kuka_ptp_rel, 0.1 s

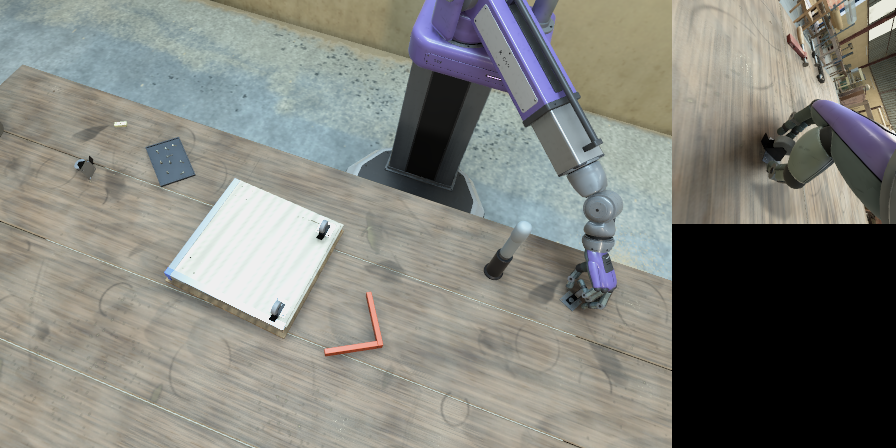R joints -48 70 117 -27 -34 10, 537 468 27, 25 -22 -94, 65 76 0, 42, tips 15 19 122, 24 76 123, 6 76 123, -8 31 78, -18 32 70. Torso joints 690. Base. Camera 1231 35 1107, -51 -14 -85, -35 94 5

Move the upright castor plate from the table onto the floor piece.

GRIP(36.7)
SET_thumb({thumb_x 0.0, thumb_y 3.1, thumb_z 0.0})
SET_index({index_x 0.0, index_y -3.1, index_z 0.0})
SET_middle({middle_x 0.0, middle_y -2.7, middle_z -0.1})
